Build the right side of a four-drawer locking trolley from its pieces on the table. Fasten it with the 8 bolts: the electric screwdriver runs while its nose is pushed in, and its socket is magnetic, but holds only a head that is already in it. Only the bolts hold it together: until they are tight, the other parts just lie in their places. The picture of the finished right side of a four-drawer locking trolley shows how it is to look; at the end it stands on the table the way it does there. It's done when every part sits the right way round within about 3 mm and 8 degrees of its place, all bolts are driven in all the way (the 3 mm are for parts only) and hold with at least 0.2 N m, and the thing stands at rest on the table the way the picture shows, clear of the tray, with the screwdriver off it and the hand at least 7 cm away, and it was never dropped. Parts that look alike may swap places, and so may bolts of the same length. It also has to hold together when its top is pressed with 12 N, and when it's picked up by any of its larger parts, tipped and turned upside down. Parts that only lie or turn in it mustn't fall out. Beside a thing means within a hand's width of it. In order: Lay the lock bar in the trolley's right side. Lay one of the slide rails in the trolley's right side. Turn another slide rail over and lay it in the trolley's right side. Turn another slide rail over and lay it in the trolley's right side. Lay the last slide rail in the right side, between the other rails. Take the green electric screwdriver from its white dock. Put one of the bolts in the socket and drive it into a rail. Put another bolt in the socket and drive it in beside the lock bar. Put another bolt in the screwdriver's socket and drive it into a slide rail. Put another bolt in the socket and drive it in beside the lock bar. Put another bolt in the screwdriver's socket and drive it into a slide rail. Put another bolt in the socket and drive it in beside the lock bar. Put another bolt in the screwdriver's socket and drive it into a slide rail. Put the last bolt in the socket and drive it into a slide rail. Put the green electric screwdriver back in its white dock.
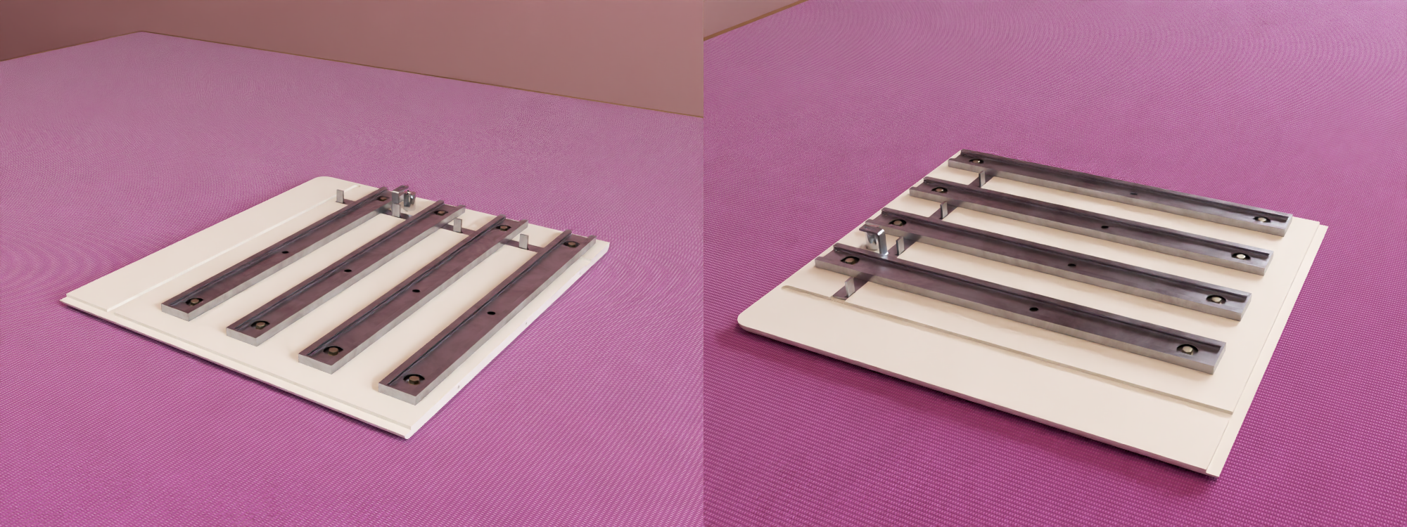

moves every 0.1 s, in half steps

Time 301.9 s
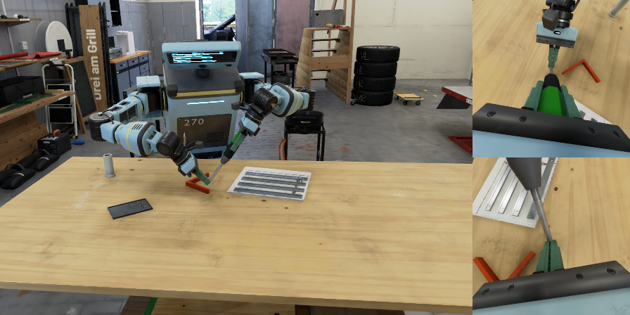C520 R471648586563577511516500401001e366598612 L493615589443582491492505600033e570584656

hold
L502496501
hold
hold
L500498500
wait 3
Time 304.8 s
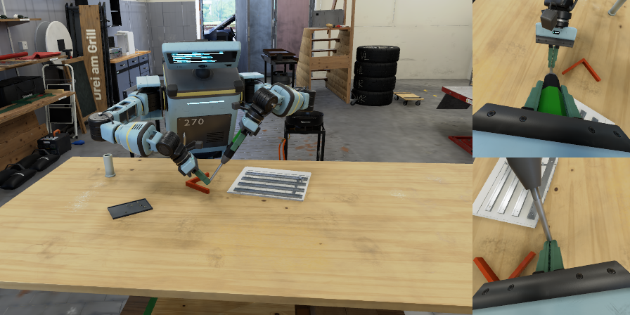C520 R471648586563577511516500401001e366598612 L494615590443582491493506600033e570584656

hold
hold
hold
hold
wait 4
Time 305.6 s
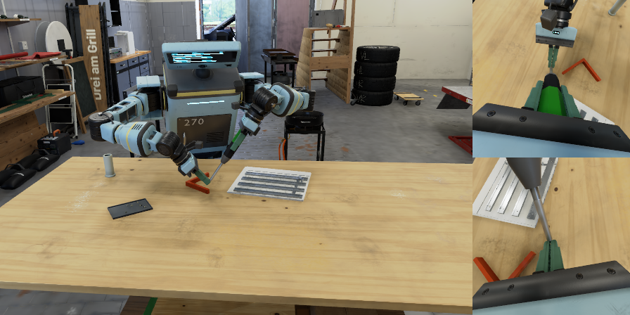C520 R471648586563577511516500401001e366598612 L494615590443582491493506600033e570584656

hold
hold
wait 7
R500502500500500500515 L500498500
R500502500500500500513 L500500500
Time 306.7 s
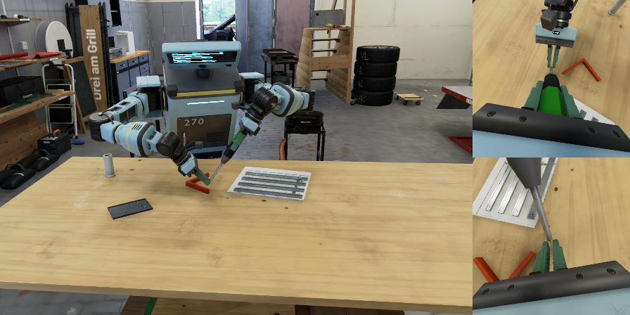C520 R471648586563577511516500401014e366598612 L494615589443582491493506600033e570584656

hold
hold
hold
R496496501 L506492502
R487492500 L511486504
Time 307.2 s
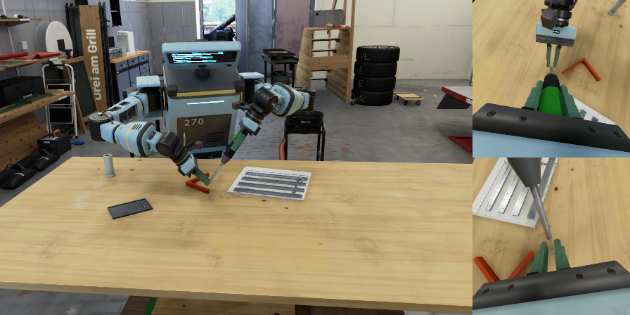C520 R471648586563577511516500401014e366598613 L494615590443582491493506600033e570584656

R469492493504506506500 L528484512499500496500e514484514
R451492489511516510500 L546486521501500492500
R430498481517528519500 L566490530502500488500
R415510478525540526500 L579498541504500482500
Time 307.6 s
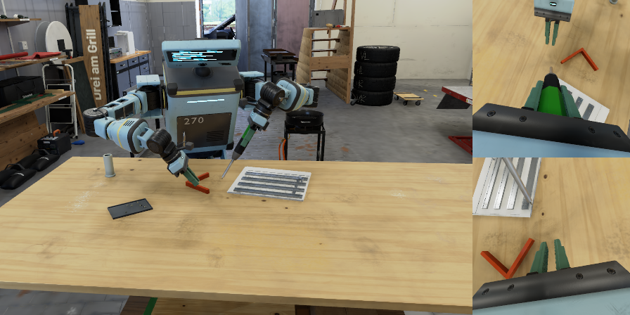C520 R458647583556582509500511401014e361594615 L506612595450586492493505600033e575581660

R405508474525548530500 L588498545503500480500e543480545
R398514476524552532500 L591502548504500478500
R397514473523554532500 L593504549504500478500
R398510470520556533500 L591504548504500478500
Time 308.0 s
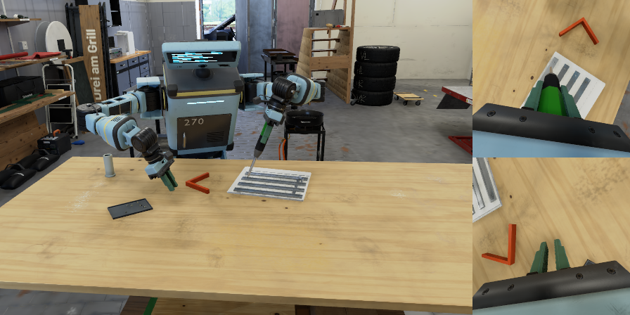C520 R439650578541591506463523410014e353590618 L523613604463593494494504600033e584578671

R399512468518558532500e481476512 L592508550506500479500
R399514468514560531503 L594508551506500479500
R398512470510560531500 L595506549504500478500
R399512474508560531496 L594504547504500478500e527492554
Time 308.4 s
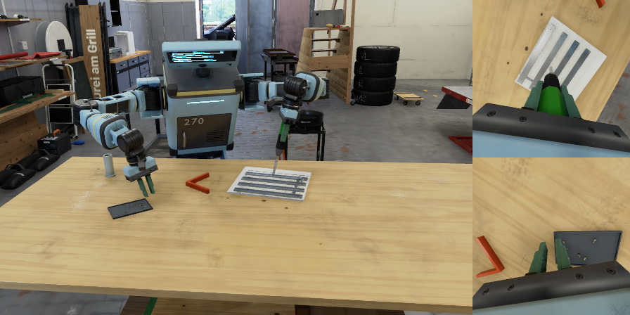C520 R417653571521598503423518438017e349586621 L543615615479598497494502600033e592578683

R404514476504558529500 L592500546504500478500
R411518474501552526500 L590500545504500478500
R431526479501540520500 L581510542503500480500
R456528486500526513500 L564516534504500484500
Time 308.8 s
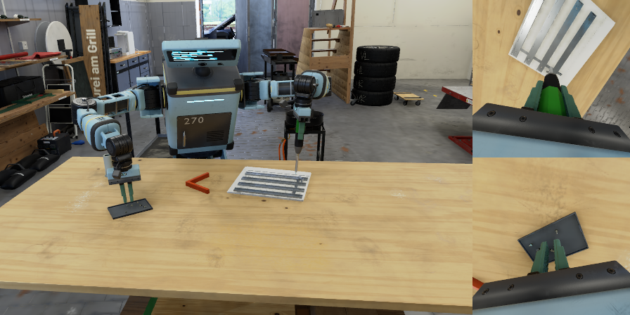C520 R397657565503600501403503475012e347585623 L564617625496600499495500600033e596577694

R477526494499514508500 L542524524503500491500
R491518497 L522528514502500494500
R500508500 L508524507
L503516503
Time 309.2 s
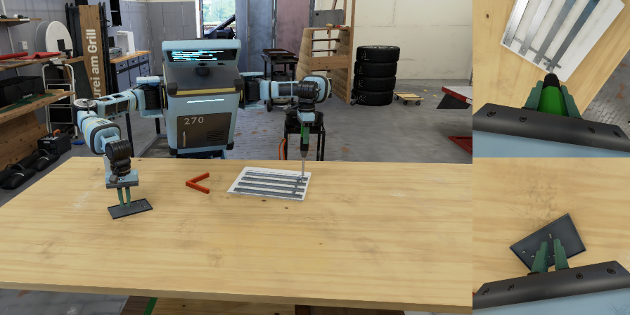C520 R395661565500600501402500479012e347586622 L568623628499600501495499600033e598580698

R500500500 L502508501
hold
hold
hold
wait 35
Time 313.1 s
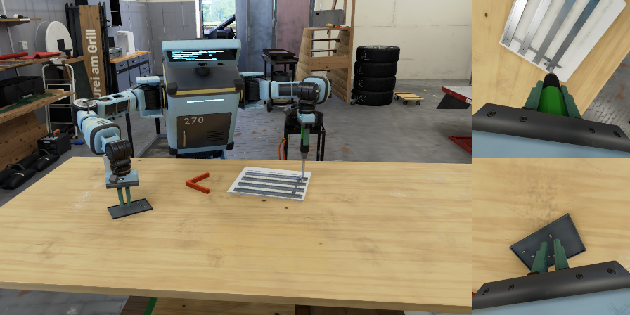C520 R395661565500600500402500478012e347586622 L569624628499600501494499600033e598580698

hold
hold
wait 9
R500504500500498500500 L500500500
R500508500500494500500 L500504500
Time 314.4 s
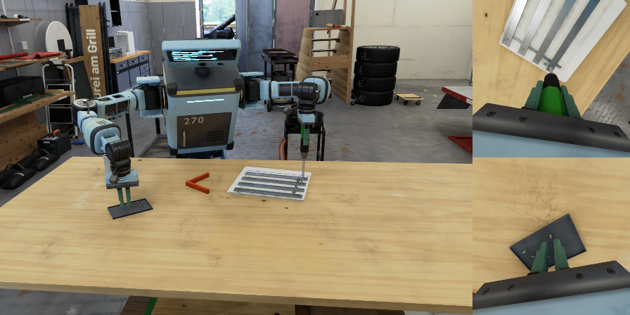C520 R395661565500600500403500477012e347587622 L569624628499600501494499600033e598580698

R498516499500492500500 L500508500
R498520499500490500500 L500510500
R498520499 L500508500
R500516500498496499500 L500504500
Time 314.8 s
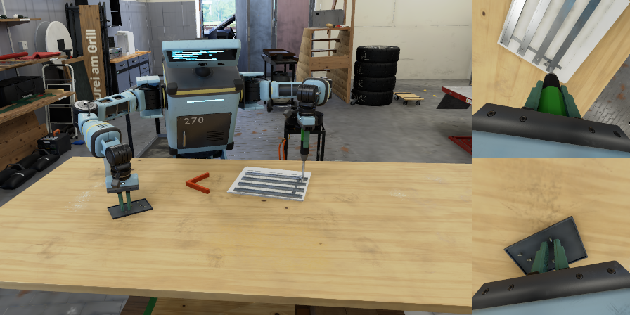C520 R395665564500600500404500472012e348588622 L569626628499600501494499600033e598581698

R500510500
R499506502
hold
hold
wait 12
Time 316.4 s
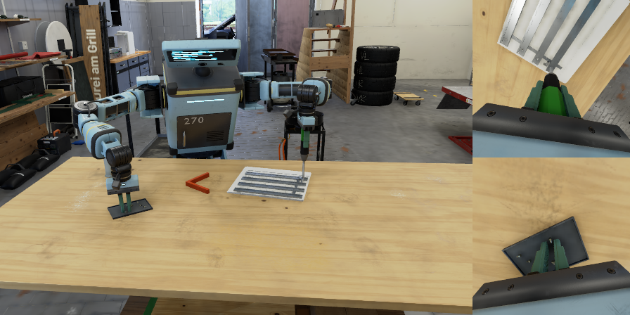C520 R395666565500600500404500471012e347589622 L569626628500600501494499600033e598581698

R500500500500500500495
hold
R500500500500500500495
hold
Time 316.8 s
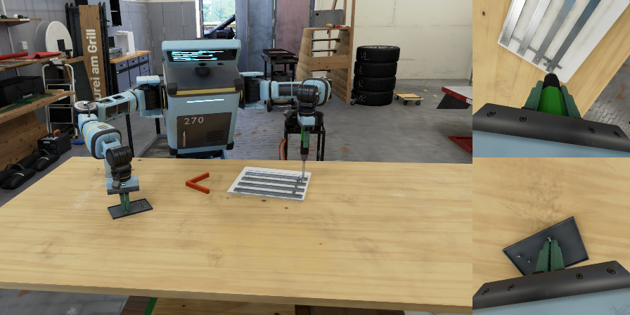C520 R395666565500600500404500471002e347589622 L569626628500600501494499600033e598581698

hold
R498494499 L500502500
R498482499 L498506499
R500474500 L498510499
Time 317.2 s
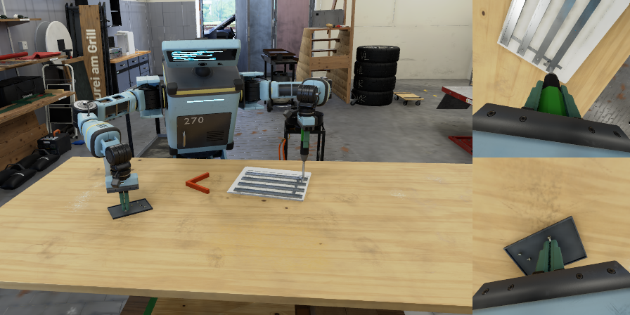C520 R395665565500600500404500471002e347588622 L569627628500600501494499600033e598581698

R500472500 L498514499
R500478500 L500514500
L500512500
hold
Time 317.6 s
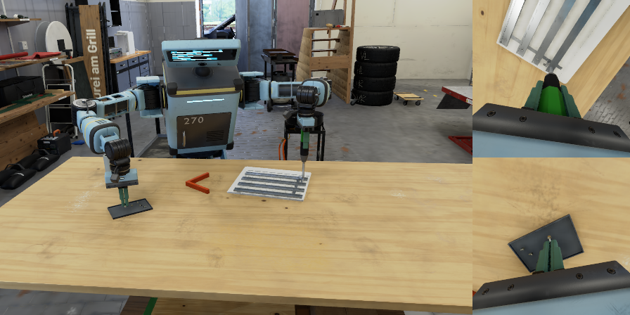C520 R394660565500600500404500471002e346587623 L569628628500600501494499600033e598581698

L502512501
L502514501
hold
hold
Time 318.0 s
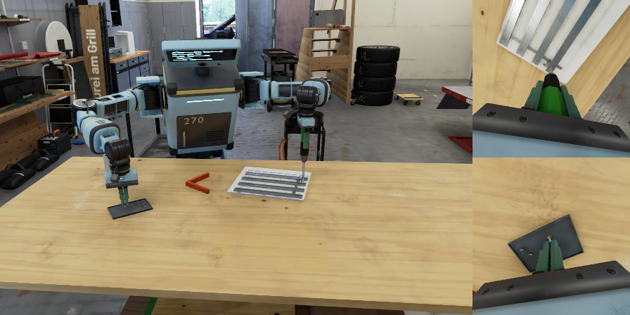C520 R394660565500600500404500471002e346587623 L569628628500600501494499600033e598582698

L500514500
hold
L500516500
hold
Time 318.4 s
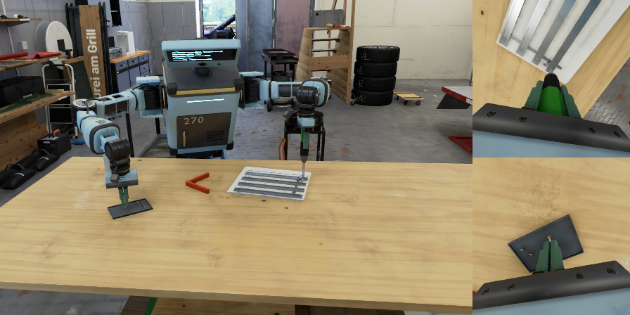C520 R394660565500600500404500471002e346587623 L569628628500600501494499600033e598582698

L502516501
hold
hold
hold
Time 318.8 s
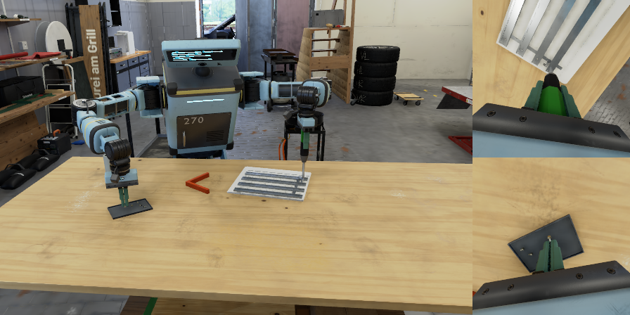C520 R394660565500600500404500471002e346587623 L569628628500600501494499600033e598582699

hold
hold
hold
hold
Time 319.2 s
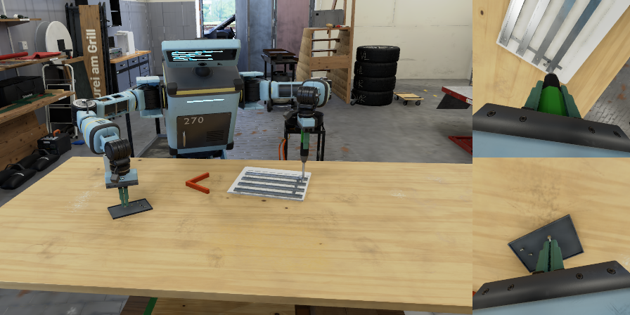C520 R394660565500600500404500471002e346587623 L569628628500600501494499600033e598582699

hold
hold
hold
hold
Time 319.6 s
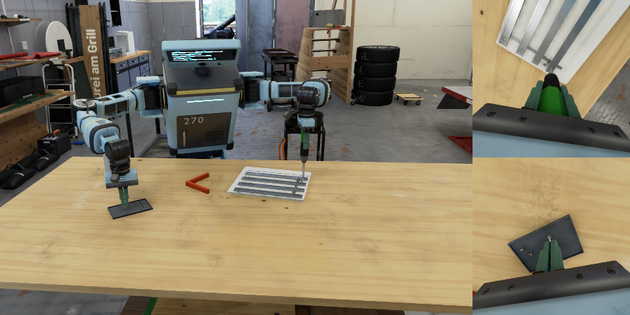C520 R394660565500600500404500471002e346587623 L569628628500600501494499600033e598582699

hold
L500512500500502500500
hold
hold
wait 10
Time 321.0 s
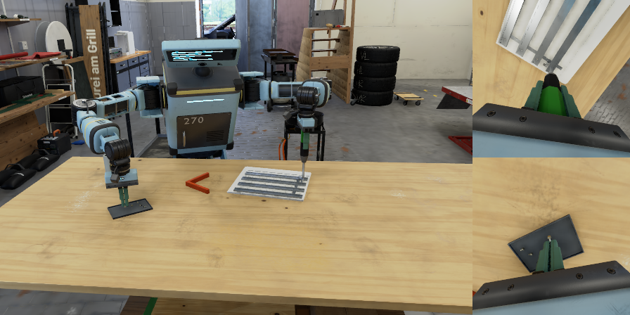C520 R394660565500600500404500471002e346587623 L569628628500600501495499600033e598582699

R508498501501496498500 L502506501
R518494502501492496500 L502498501
R537486509502482490500 L498482499
R558476515502468484500 L493464495499500502500
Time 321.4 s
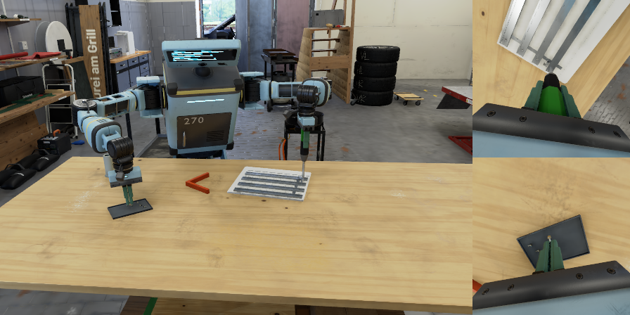C520 R400658566506600501408506461002e347587622 L569626628500600501495499600033e598581699

R575466521499456478500 L475448487498500506500
R586460527498450476500e508490495 L456448475498500510500
R592458529495448473500 L436460466496500516500
R597458526493448472500 L418472456497500520500e480488450
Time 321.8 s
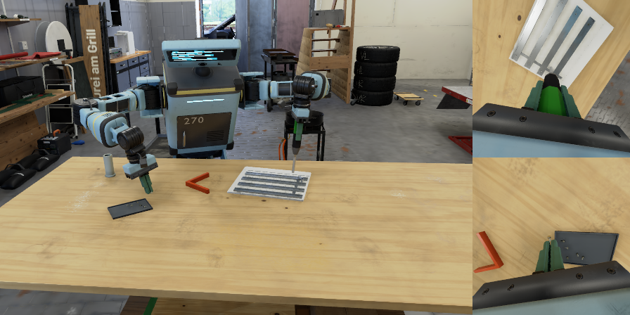C520 R419649572523597503431519430002e349585621 L558617622490599499495501600033e596579692

R599466527491448471500 L407480451496500522500
R599474525487448470500 L402484448496500524500
R599490527485450471500 L403484446495500526500
R601500528483450470500 L404480448495500526500e468498446
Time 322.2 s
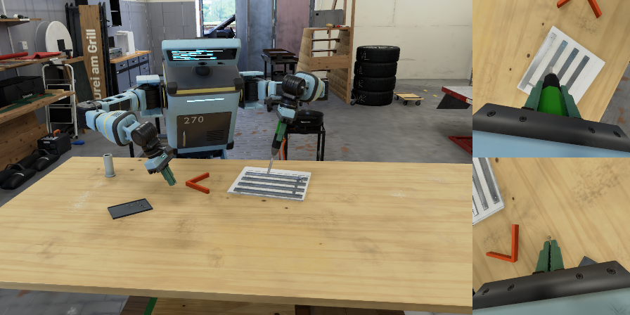C520 R441645577541591507467521408002e354587618 L536613610472596496495502600033e590578679

R602510530481452470500 L404480448495500526500
R604512531477454468500e536530483 L404480448496500524500
R597510526477458470500 L401478449496500524500
R585510522480462474500 L401478449495500526500
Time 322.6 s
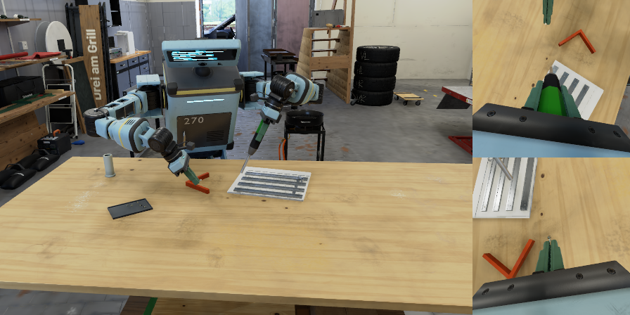C520 R463647584557581510504509400002e362594614 L515609599455589494494504600033e582579667

R564510517484472479500 L406484453494498523500e459508455
R542508513488482487500 L418494457495498519500
R521504507492492493500 L435504468497500514500
R508502503 L454516481499500508500
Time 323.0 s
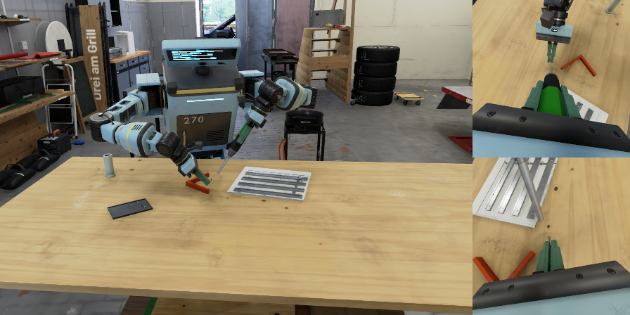C520 R471649586563577511516500401002e366598613 L499609591445583492493505600033e573582658

L472514490498500506500
L485512495
L494508498
hold
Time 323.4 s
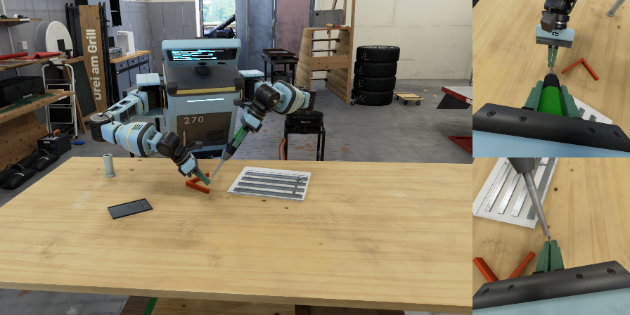C520 R471648586563577510516500401002e366598613 L495612590443582491493506600033e571584657

R497498501
hold
R500500500
R500500500500498500500
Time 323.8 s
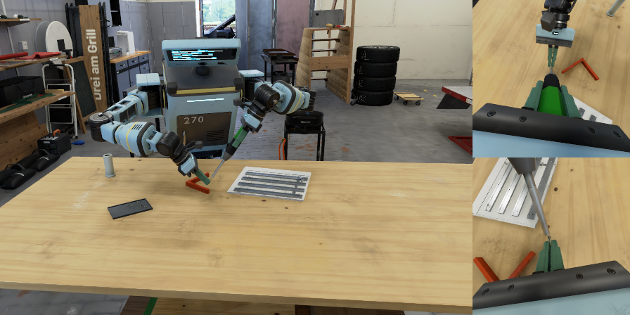C520 R471648586563577511516500401002e366598613 L495612590443582491493506600033e571584657

R500500500
hold
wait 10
L501502498
L499504497
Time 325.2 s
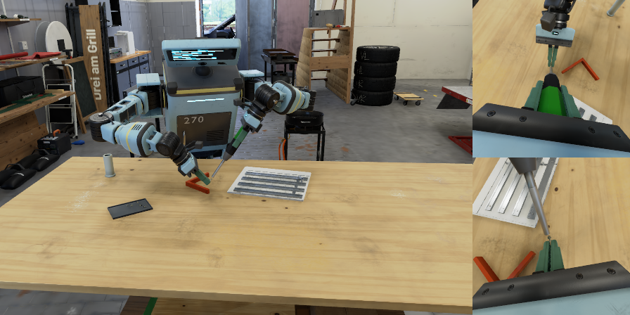C520 R471648586563577511517500401002e366598613 L496612590443582491493506600033e571584657

L498506499
L496504499
L496504501
L494504500492510499500
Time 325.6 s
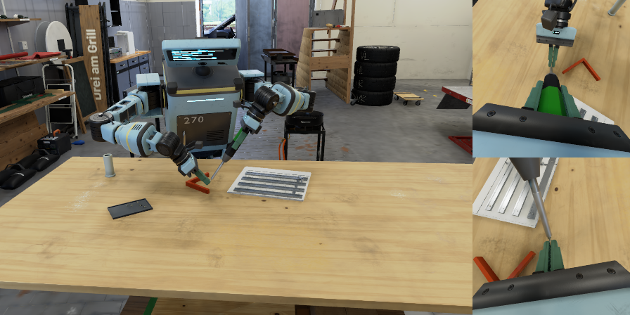C520 R471648586563577511517500401002e366598613 L495614590443582491493506600033e570585656

L496502501476534496500e499500497
L498500499462556493500
L500498500456564493500
L500498500453564494500
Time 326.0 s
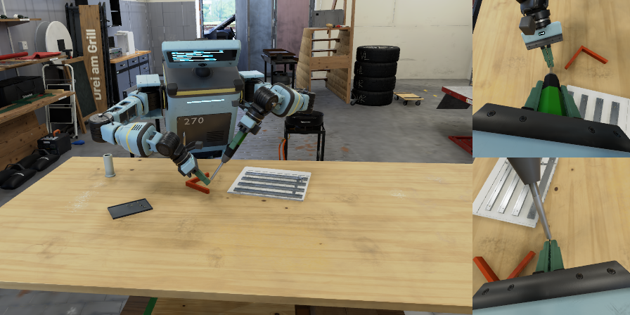C520 R471648586563577511517500401001e366599613 L494614590443582491528529591033e570586656

L501500503453564494500
L500500500454564492500e500506500
L500498500456564493500
L500498500466548494500
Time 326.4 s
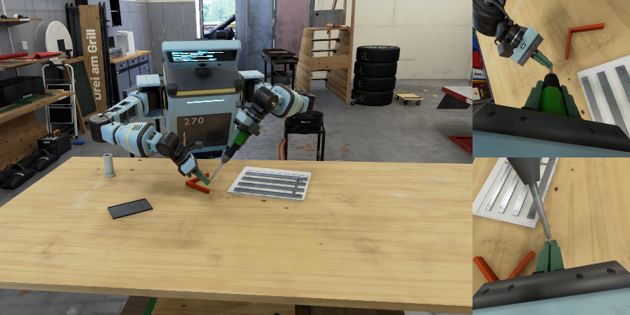C520 R471648586563577511517500401002e366599613 L494614590444582491567552553033e569588655

L500498500494508500500
L500498500512480502500
R502502501 L500496500511482504500
L502496501
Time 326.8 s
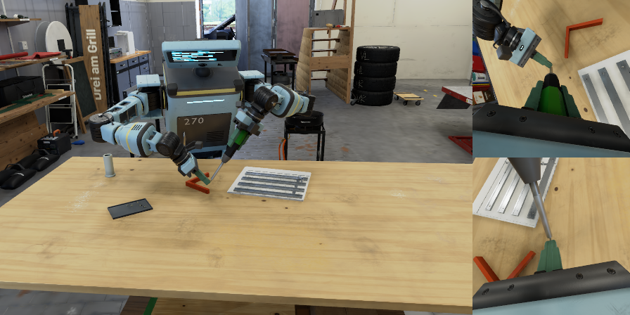C520 R471648586563577511517500401000e366599613 L494614590444582491566551555033e569588655

R498498499 L500500500498504499500
R498498499
hold
hold
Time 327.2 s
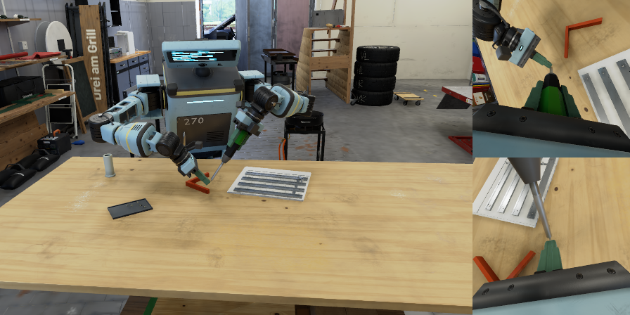C520 R471648586563577511517500401000e366599613 L494614590444583491567551553033e569588655

hold
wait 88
R499500502500500500514
hold
R500500500
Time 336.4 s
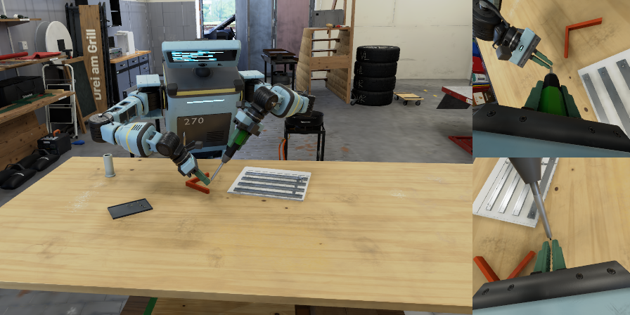C520 R471648586563577511517500401006e366599613 L494614590444582491567551553033e569589655

hold
L502496501
R494496500 L506492502
R485492499502502501500 L509488505498500499500
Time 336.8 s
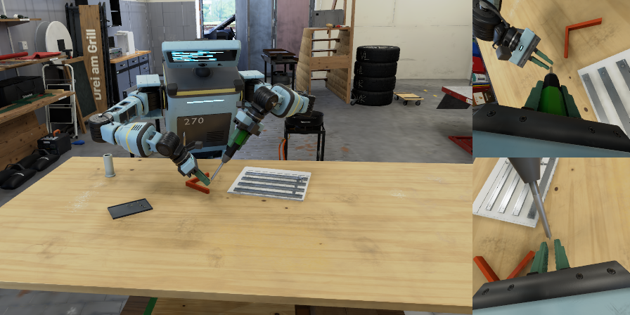C520 R470648586563577511517500401014e366599613 L495614590444582491567551553033e569588655

R474490497509512505500 L514486520500500494500
R460490494516524510500 L521486537503500486500
R448496492525538518500 L524492558504500476500
R441504492534552523500 L523502577505500468500
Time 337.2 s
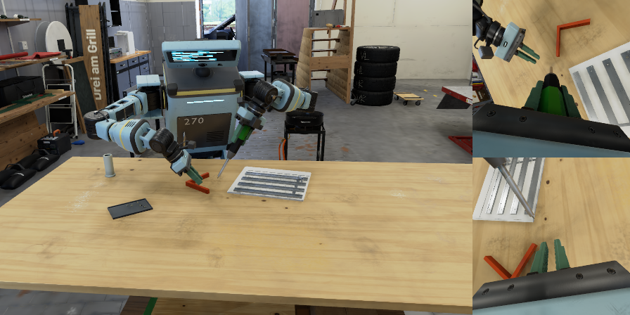C520 R462646584559580510499513401014e361596615 L499612597453588492572543554033e573585658

R439510493537562526500 L523510589507500464500
R437510492537566528500 L523512595507500462500e518466519
R437512492537568528500e482472508 L525510594507500462500
R439512493533570527503 L524510592507500462500
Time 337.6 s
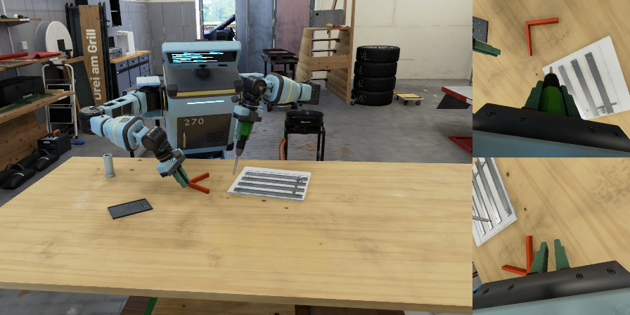C520 R450649583547588508456532416014e356591616 L503615615476597496580522555033e577578663

R440508489529572525500 L522514576505500468500
R439516493529574525495 L519526560506500477500
R438508490525576526500 L512526538504500484500
R437508492520576526500 L504528518503500492500
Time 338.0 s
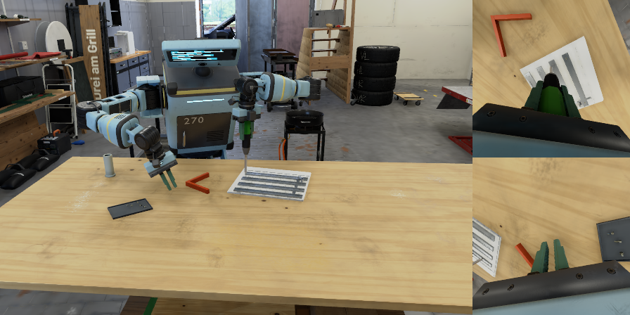C520 R437651581534594506414533461012e353587618 L508619630497600499583503556033e578575664

R437510492516576525500e487480508 L500524506
R436510490515578524500 L499516502
R438508488513580524500
R438508490509578522500
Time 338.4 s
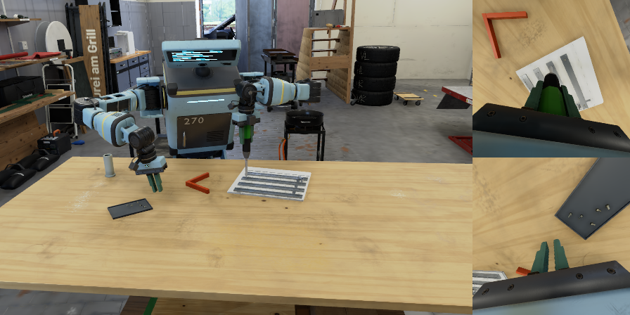C520 R421653578516599502405515526012e350584620 L508623631499600500583501556033e578577664

R439512491505574521503 L500498500
R446516491504568518500e494492504
R458522491501554515495
R472524494498536510500
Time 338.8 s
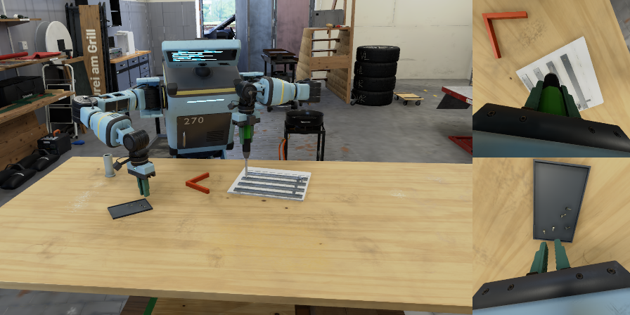C520 R409657576503600500428502569010e348583622 L508623631499600500583501556033e578577664

R485524499500518506500 L500498500501500498500
R496516501501506503500
R500508500
R500504500500500500500
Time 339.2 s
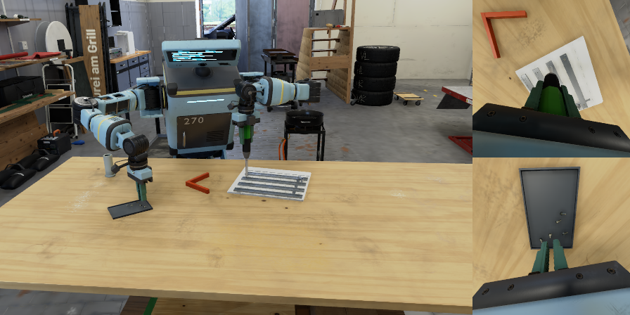C520 R408660576501600500434500575010e348584621 L508624631500600500583500556033e578577663

hold
hold
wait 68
R500504500500502500500 L497500501
R502508501500504500500 L497504501
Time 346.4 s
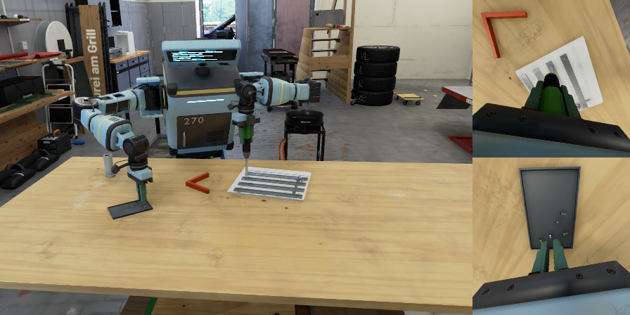C520 R408661576501600500434500575010e348585621 L508624631500600500583500556033e578577663

R502516501500508500500 L497508501
R500520500500508500500 L500510500
R500520500500506500500 L500508500
R500516500 L500506500
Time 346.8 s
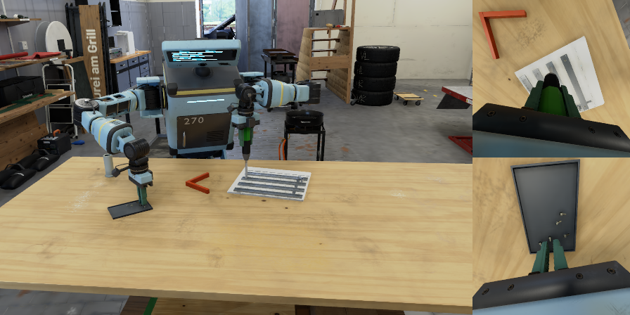C520 R408664576501600500438500578010e349586621 L508626631500600500583500556033e578578663

R500512500498502499500
R500508500
R500504500500500500500
hold
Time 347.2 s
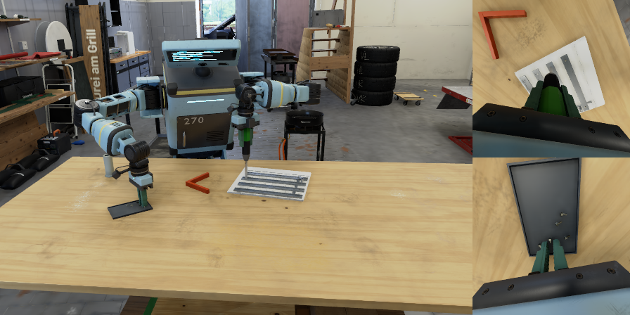C520 R408666576501600500439501579010e349587621 L508626631500600500583500556033e578579663

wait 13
R500502500500500500497
hold
hold
hold
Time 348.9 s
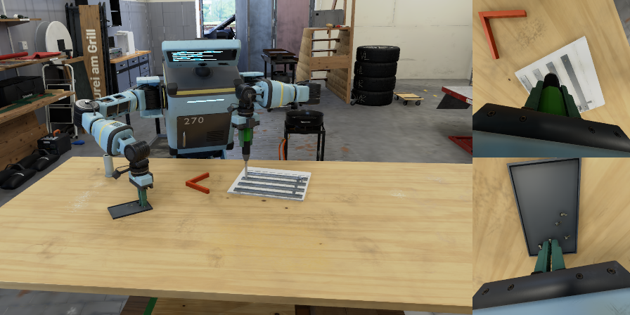C520 R408666576501600500439500579005e349587621 L508626631500600500583500556033e578579663

R500502500500500500495
hold
R500498500
R500488500 L500500500
